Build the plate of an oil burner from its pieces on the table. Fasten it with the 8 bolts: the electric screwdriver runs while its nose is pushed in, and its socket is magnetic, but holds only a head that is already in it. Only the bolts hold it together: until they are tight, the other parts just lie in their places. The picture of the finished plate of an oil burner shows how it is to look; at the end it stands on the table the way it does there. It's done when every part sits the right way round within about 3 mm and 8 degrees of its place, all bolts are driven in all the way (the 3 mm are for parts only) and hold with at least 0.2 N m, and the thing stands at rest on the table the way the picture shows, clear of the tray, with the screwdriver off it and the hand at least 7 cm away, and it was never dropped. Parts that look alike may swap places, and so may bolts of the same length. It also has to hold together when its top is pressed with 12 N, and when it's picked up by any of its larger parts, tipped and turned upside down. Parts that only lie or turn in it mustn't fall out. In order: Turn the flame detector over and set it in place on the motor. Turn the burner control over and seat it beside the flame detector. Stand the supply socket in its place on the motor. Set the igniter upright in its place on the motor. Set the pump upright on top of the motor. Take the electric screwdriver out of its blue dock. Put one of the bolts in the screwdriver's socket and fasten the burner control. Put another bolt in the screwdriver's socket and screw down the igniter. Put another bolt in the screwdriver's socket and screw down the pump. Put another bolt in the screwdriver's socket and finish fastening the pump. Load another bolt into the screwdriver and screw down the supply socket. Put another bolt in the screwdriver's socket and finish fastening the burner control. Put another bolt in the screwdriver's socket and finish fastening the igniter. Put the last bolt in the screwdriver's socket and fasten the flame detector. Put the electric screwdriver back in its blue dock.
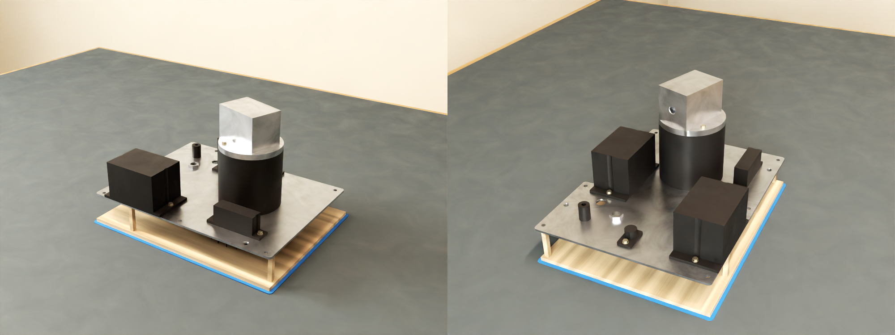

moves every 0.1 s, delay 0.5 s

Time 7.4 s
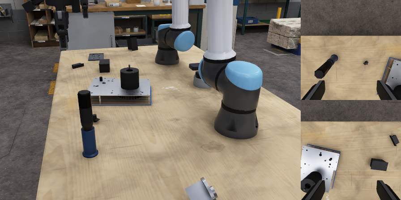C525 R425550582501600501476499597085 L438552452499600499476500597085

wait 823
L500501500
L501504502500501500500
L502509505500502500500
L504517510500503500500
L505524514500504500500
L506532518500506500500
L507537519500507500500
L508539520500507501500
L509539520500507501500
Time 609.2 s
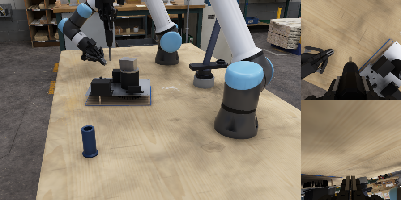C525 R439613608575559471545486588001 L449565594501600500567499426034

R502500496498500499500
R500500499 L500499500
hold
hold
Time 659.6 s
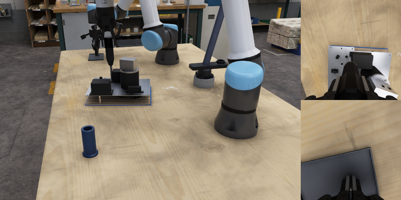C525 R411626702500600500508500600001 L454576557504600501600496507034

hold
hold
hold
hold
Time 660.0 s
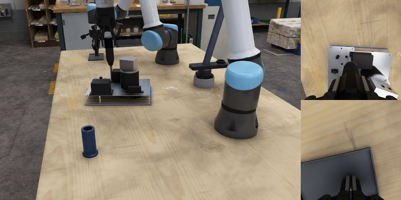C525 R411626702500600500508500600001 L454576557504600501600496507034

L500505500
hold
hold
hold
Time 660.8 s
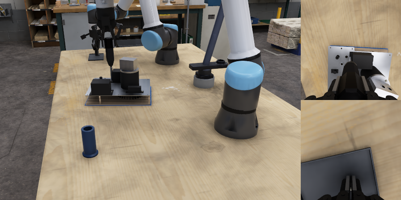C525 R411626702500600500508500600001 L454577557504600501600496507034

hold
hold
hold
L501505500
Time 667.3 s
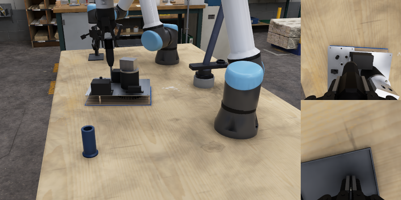C525 R411626702500600500508500600001 L454577557504600501600496507034

R501500500 L500504500
R501497500 L500502500
R502492496499500499500 L500498500
R503488490497500497500 L499493500
R506488479493501495500 L497489504501503500500
R511491467489501492500 L494482510501507500500
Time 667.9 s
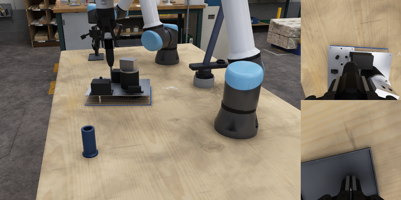C525 R411626702500600500508500600001 L454577557504600501600496507034

R515493458487501489500 L494480520500514501500
R516497453485502487500 L496482530500521501500
R516498449485502486500 L497484539501527501500
R514498449486502485500 L496485542501530501500
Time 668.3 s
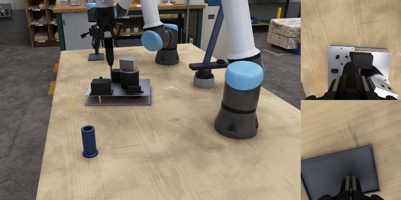C525 R412623699503600497508503600001 L454576557504600501600496507034

R514497449486503484500 L496487545501531501500
R513496452487504483500 L497490545501530501500
R513495454488504482500 L499494539501526501500
R515495454489504481500 L499499531501521501500
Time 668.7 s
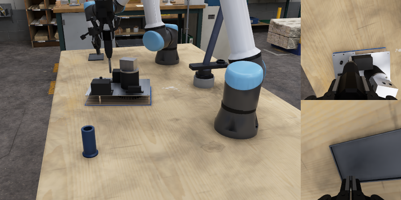C525 R419620681519596478512520597001 L452568567503600500598497481034

R516496453491504481500 L499505521501514501500
R515497451492504480500 L499510510501507501500
R515498450493504479500 L499510503
R514499450494505479500 L499507500
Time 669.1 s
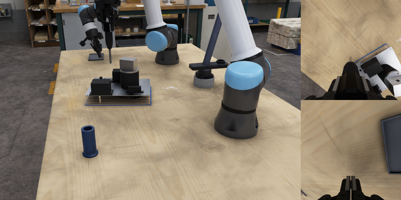C525 R425619659539583460523533592001 L450563587502600499579498439034

R514499450495505479500 L499503500500500500500
R514500451496504478500
R515499452498504477500
R517496453500504477500
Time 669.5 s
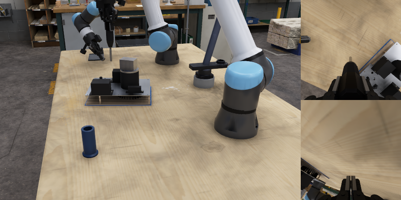C525 R431617638557564449538534586001 L450566594500600500567500426034

R516495455500504479500
R513497459501504480500
R509499469501503484500
R506499480501502489500
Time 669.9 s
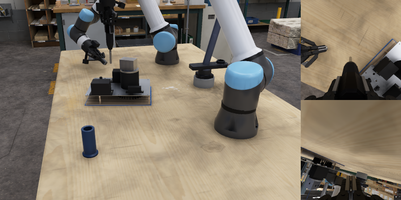C525 R438616617571541443552523582001 L450568594500600500567500426034

R503499490500502494500
hold
R500501499
hold
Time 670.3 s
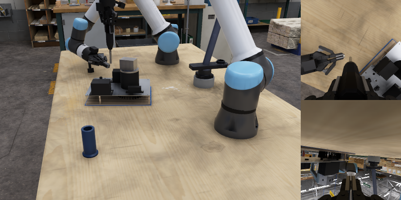C525 R443614600577522440560506580001 L450568594500600500567500426034

hold
hold
hold
hold
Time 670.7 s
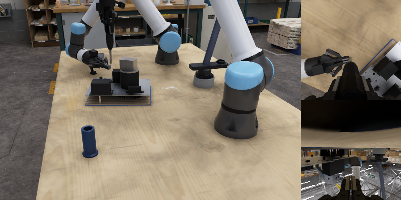C525 R445614594578514439562499578001 L450568594500600500567500426034

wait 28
L499499498
L498499497
L496500496
L496500496
L497500497
R500499500 L498500499
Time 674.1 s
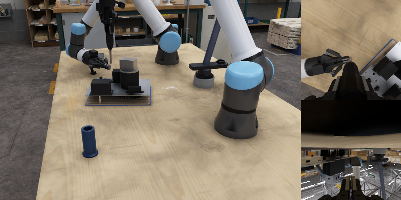C525 R445614594578514439562499578001 L450568594500600500567500426034

hold
hold
hold
hold
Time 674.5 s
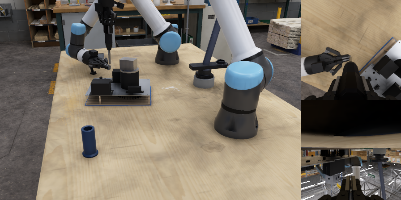C525 R445614594578514438562499578001 L448568593500600500567500426034

hold
hold
hold
hold
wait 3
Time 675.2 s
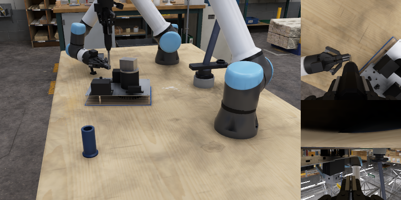C525 R445614594578514438562499578001 L448568592500600500567500426034

hold
hold
hold
L500500500
L500501500
L500501500
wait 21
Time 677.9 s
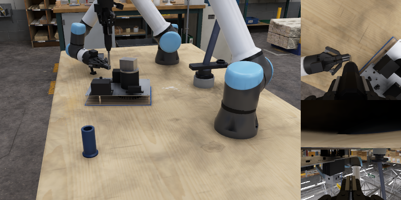C525 R445614594578514439562499578001 L448569592501600500567500426034

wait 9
L500500500500497500500
L500500500500491500500
L500500499500485500500
L500500499500483500500
L500500500500483500500
L500500500500483500500
L500500500500483500500
L500500500500483500500
L500500500500482500500
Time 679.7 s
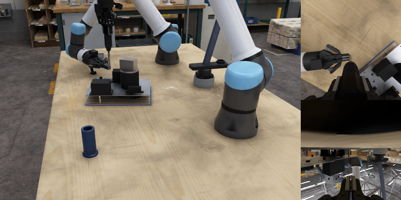C525 R445614594578514439562499578001 L448569592501600500578500438034

L500500500500483500500
L500500500500483500500
L500500500500483500500
L500500500500483500500
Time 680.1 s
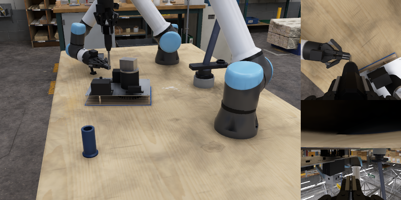C525 R445614594578514439562499578001 L448569592501600501592500460034

L500499500500483500500
L500499499500483500500
L500499499500483500500
L500499500500483500500
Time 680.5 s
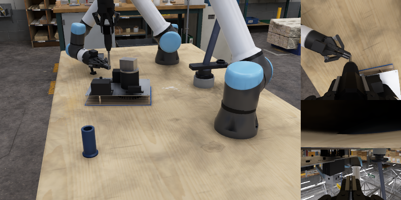C525 R445614594578514439562499578001 L448569592500600501599500486034

L500499500500483500500
L500499500500483500500
L500499500500483500500
L500499500500488500500
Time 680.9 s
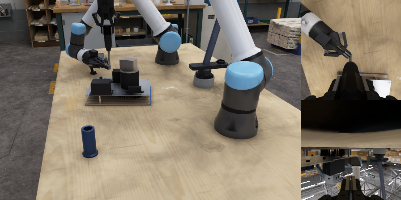C525 R445614594578514439562499578001 L448569592500600502600500509034

L500499500500503500500
L500499500500514500500
L500499500500518500500
L500499500500518500500
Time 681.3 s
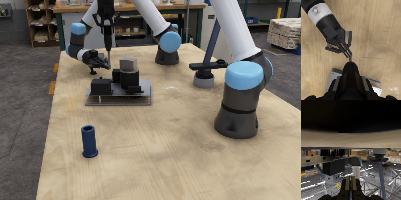C525 R445614594578514439562499578001 L448569592500600502594499535034

L500499500500519500500
L500499500500516500500
L500499500500508500500
hold
